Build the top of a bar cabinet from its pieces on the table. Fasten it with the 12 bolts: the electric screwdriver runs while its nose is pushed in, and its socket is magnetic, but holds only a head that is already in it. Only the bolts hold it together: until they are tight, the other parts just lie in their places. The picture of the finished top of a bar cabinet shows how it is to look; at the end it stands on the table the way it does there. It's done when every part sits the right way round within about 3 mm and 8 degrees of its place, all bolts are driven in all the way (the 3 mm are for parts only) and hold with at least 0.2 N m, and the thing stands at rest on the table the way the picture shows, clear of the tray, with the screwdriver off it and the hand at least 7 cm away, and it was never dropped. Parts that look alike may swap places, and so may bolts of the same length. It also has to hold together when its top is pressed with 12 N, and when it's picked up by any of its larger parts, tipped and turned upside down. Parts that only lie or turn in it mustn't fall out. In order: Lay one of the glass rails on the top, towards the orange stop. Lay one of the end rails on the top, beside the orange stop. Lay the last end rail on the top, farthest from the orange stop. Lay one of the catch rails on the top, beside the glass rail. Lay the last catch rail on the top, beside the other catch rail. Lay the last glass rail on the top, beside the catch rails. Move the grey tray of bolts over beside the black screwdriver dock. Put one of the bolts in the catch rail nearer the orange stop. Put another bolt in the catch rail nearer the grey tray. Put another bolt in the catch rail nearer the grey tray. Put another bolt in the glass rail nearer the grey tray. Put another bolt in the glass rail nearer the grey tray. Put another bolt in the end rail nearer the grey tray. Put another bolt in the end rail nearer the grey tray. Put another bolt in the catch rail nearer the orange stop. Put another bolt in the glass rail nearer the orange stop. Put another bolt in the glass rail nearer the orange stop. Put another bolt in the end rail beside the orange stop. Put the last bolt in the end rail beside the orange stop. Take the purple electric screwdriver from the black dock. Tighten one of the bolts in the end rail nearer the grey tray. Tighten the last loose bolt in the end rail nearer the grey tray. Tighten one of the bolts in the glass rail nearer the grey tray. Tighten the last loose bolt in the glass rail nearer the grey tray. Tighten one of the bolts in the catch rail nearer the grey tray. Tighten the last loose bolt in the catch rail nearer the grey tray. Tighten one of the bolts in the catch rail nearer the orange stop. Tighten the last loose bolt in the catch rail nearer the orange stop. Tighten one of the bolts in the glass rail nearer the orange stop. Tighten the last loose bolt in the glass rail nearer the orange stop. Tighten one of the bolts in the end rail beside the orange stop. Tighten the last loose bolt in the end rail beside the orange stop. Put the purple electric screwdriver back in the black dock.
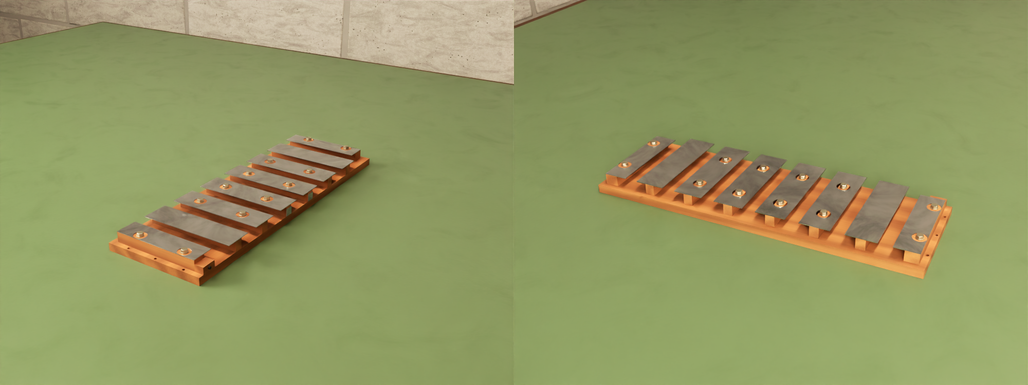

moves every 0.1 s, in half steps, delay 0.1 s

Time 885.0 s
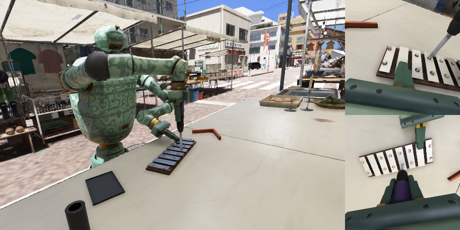C514 R503551436500600500544500590029e438492404 L500583460580547462457499410000e495549542

R502510499500502500500
hold
hold
hold
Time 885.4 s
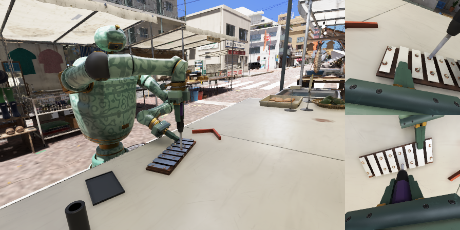C514 R503551436500600500544500590029e439492404 L500583460580547462457499410000e495549542

R502510499
hold
hold
hold
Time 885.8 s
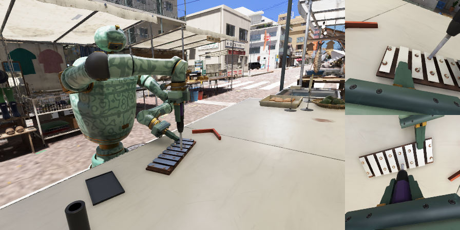C514 R503551437500600500544500590029e439492404 L500583460580547462457499410000e495549542

hold
R502510499
hold
hold
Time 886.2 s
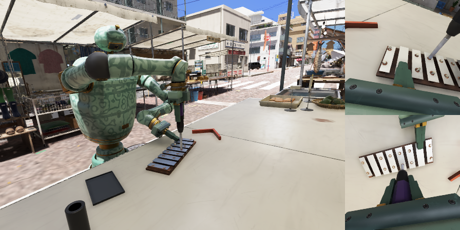C514 R503551437500600499544500590029e439492404 L500583460580547462457499410000e495549542

hold
R501510497
hold
R502510499
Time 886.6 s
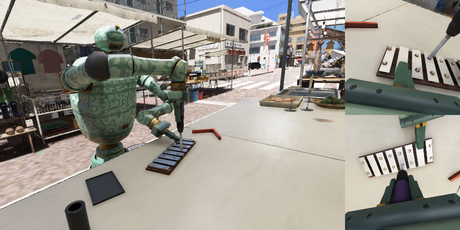C514 R503551436500600500544500590029e438492404 L500583460580547462457499410000e495549542

hold
hold
hold
R501510497
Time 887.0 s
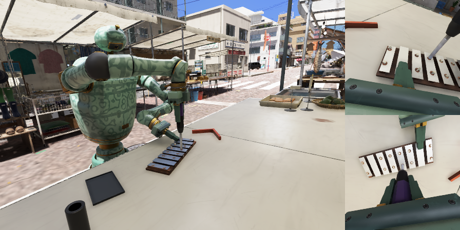C514 R503552437500600499544500590029e439492404 L500583460580547462457499410000e495549542

hold
R502510499
hold
hold
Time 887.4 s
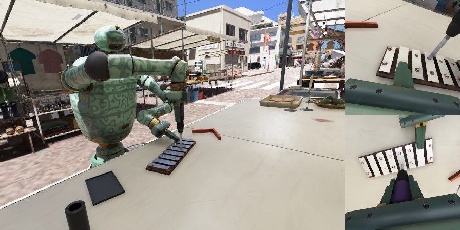C514 R503552436500600500544500590029e438492404 L500583460580547462457499410000e495549542

hold
R502510499
hold
hold
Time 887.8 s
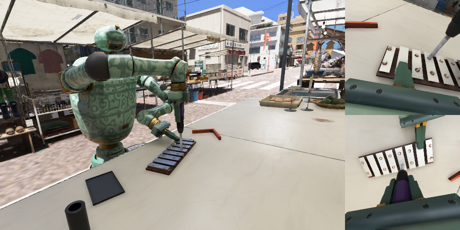C514 R503552437500600499544500590029e439492404 L500583460580547462457499410000e495549542

R501510497
hold
R502510499
R502510499
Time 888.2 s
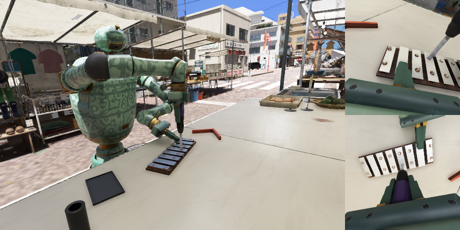C514 R503552436500600500544500590029e439492404 L500583460580547462457499410000e495549542

hold
hold
hold
R502510499
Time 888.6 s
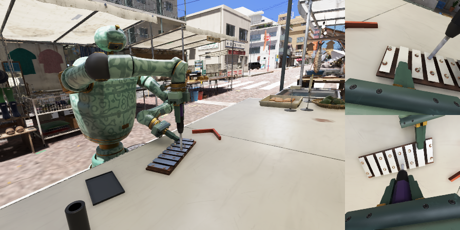C514 R503552437500600500544500590029e439492404 L500583460580547462457499410000e495549542

hold
hold
R501510497
hold
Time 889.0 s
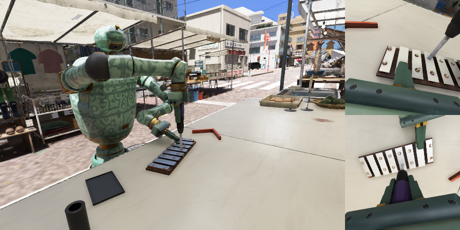C514 R503552437500600499544500590029e439492404 L500583460580547462457499410000e495549542

R502510499
R502510499
hold
hold
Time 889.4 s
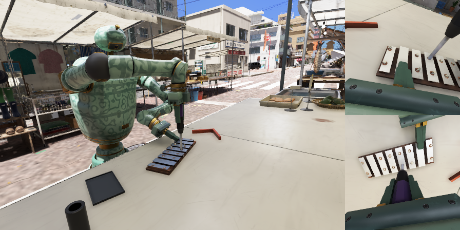C514 R503552437500600499543500590029e439493404 L500583460580547462457499410000e495549542

R502512499
hold
hold
hold
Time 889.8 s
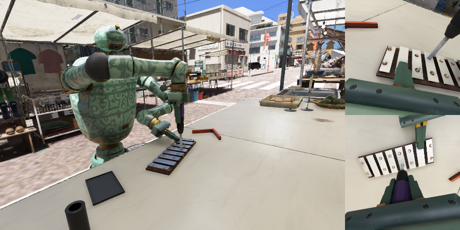C514 R503553437500600499544500590029e439493404 L500583460580547462457499410000e495549542

hold
hold
hold
R501508497
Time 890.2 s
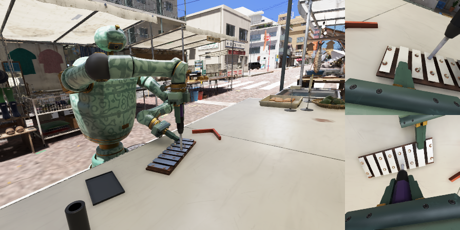C514 R503553437500600499544500590029e439493404 L500583460580547462457499410000e495549542

R501506497500498500500
R502504499500496500500
R504500499500494500500
R504494499
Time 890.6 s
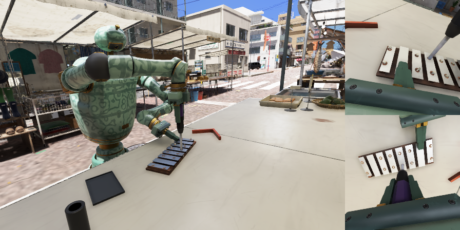C514 R503552437500600499542500591029e439492404 L500583460580547462457499410000e495549542

R501486497500496500500
R496478501
R487476505500500500500
R477484511500504500500
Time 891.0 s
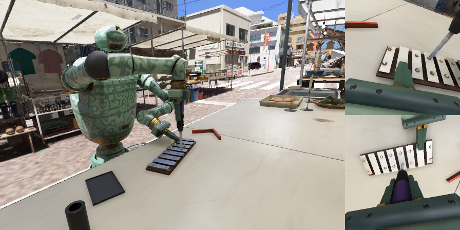C514 R502549437500600500540500592029e437490404 L500583460580547462457499410000e495549542

R468494517500506500500
R467500515501506502500
R474502510
R487502505
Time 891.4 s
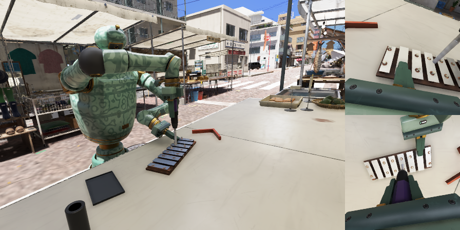C514 R495547440500600500544500590029e434488401 L500583460580547462457499410000e495549542

hold
hold
hold
hold
hold
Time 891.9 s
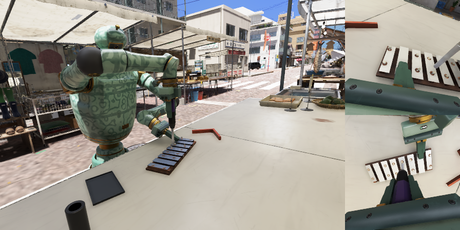C514 R494548440500600500544500590029e434488401 L500583460580547462457499410000e495549542

hold
hold
hold
hold
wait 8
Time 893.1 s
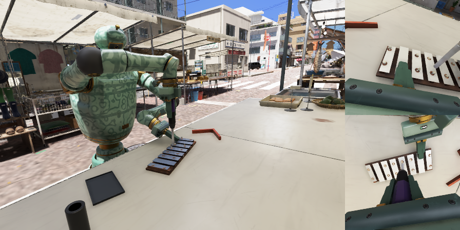C514 R494548440500600500544500590029e434488401 L500583460580547462457499410000e495549542

hold
hold
hold
hold
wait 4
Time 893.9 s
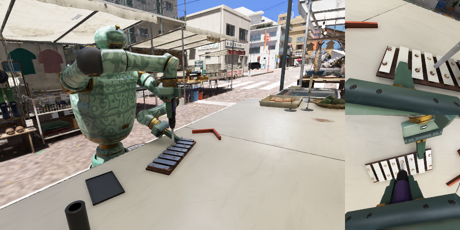C514 R494548440500600500544500590029e434488401 L500583460580547462457499410000e495549542

hold
R501500502
R497500503
R493502503
R491504504
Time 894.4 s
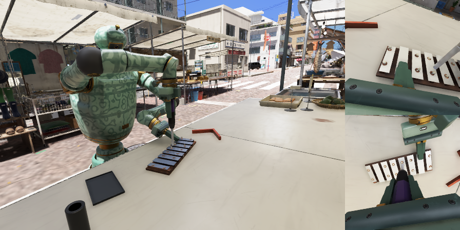C514 R493548441500600500544500590029e434488401 L500583460580547462457499410000e495549542

R493502503
R494502502500500500500
hold
hold
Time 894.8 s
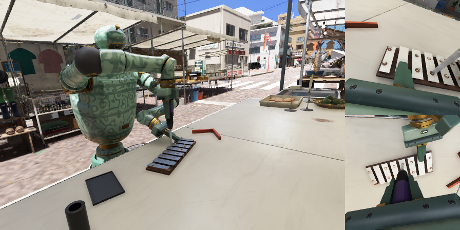C514 R492549442500600500544500590029e433488400 L500583460580547462457499410000e495549542

hold
hold
hold
hold
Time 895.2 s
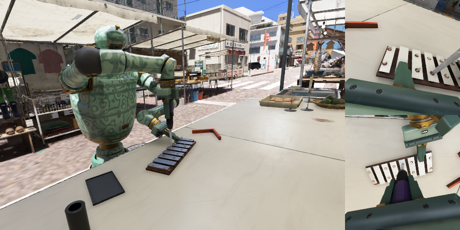C514 R492549442500600500544500590029e433488400 L500583460580547462457499410000e495549542

hold
R500504500
R500508500
R502510499
R502510499
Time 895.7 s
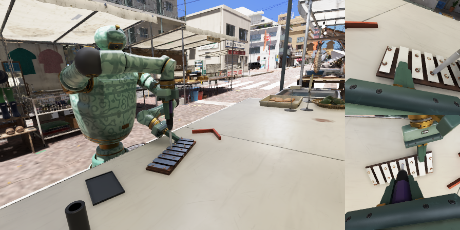C514 R491549442500600500544500590029e433488400 L500583460580547462457499410000e495549542

R502510499
hold
R502508499
R502508499
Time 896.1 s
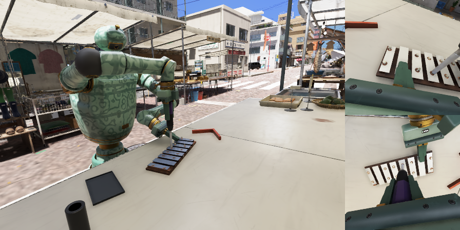C514 R492550442500600500544500590029e433489400 L500583460580547462457499410000e495549542

hold
R504508499
hold
R502510499
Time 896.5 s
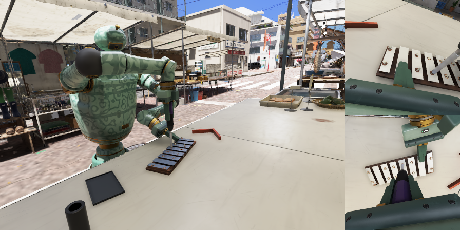C514 R492551442500600500544501590029e434489400 L500583460580547462457499410000e495549542

hold
hold
hold
hold
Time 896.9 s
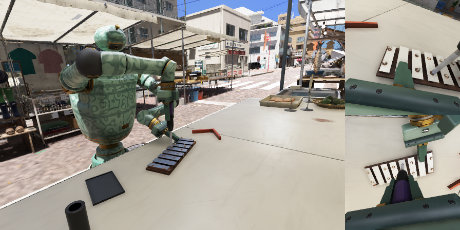C514 R492551442500600499544501590029e433489400 L500583460580547462457499410000e495549542

hold
R502508499
hold
R502510499
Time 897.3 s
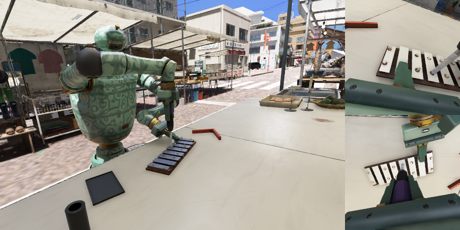C514 R492551442500600499544501590029e433489400 L500583460580547462457499410000e495549542

hold
hold
hold
hold
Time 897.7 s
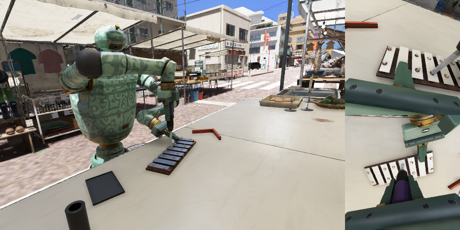C514 R492551442500600499544501590029e434489400 L500583460580547462457499410000e495549542

hold
hold
hold
R502510499
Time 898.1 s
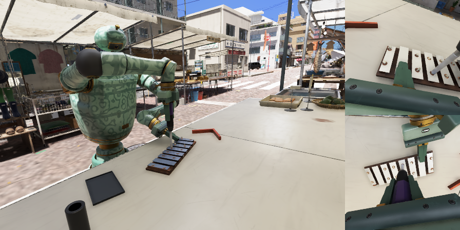C514 R492551442500600499544501590029e434489400 L500583460580547462457499410000e495549542

hold
hold
hold
hold
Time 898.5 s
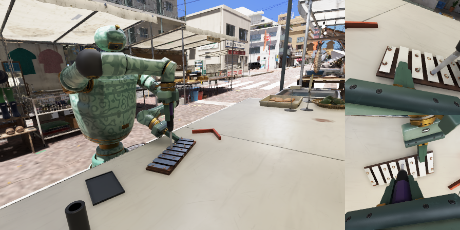C514 R492551442500600499544501590029e434489400 L500583460580547462457499410000e495549542

hold
hold
R502510499
hold
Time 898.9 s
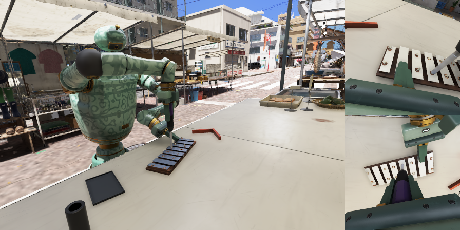C514 R492552442500600499544501590029e434490400 L500583460580547462457499410000e495549542

R502508499
hold
hold
hold
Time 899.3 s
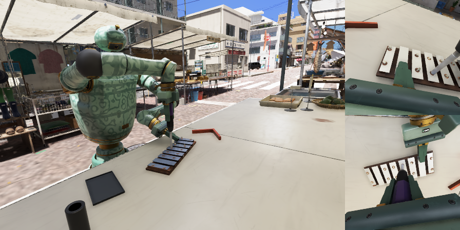C514 R492552442500600499544501590029e434490400 L500583460580547462457499410000e495549542

R502510499
hold
R502508499
hold
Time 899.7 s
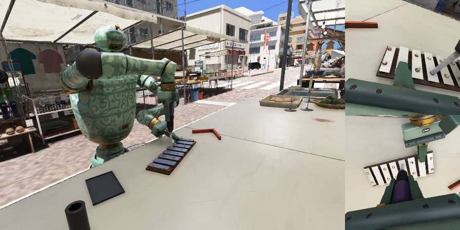C514 R492552442500600499544501590029e434490400 L500583460580547462457499410000e495549542

hold
hold
R502510499
hold
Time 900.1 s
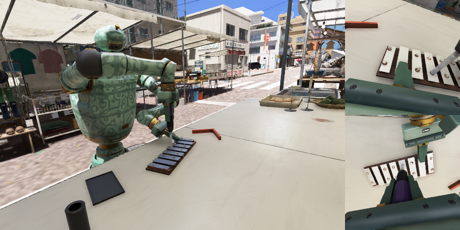C514 R492552442500600499544501590029e434490400 L500583460580547462457499410000e495549542

hold
hold
hold
hold
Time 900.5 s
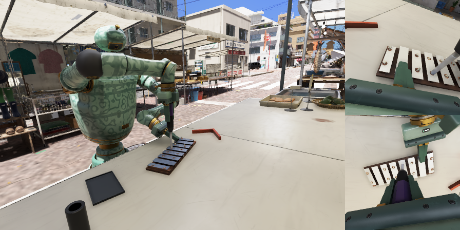C514 R492552442500600499544501590029e434490400 L500583460580547462457499410000e495549542

hold
hold
R502510499
hold
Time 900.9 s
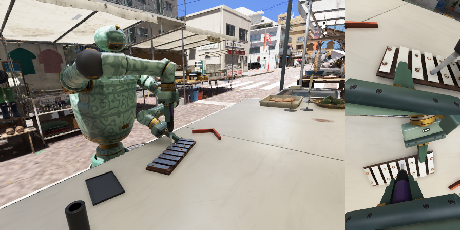C514 R492552442500600499544501590029e434490400 L500583460580547462457499410000e495549542

hold
hold
hold
hold
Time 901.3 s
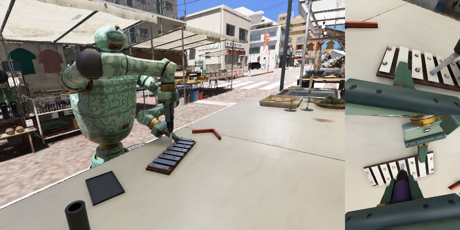C514 R492552442500600499543501590029e434490400 L500583460580547462457499410000e495549542

hold
hold
R502510499
hold
R502508499
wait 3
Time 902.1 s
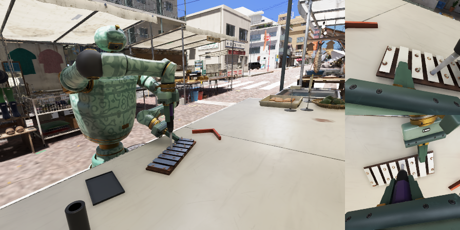C514 R492552442500600499544501590029e434490400 L500583460580547462457499410000e495549542

hold
hold
Re498476505
hold
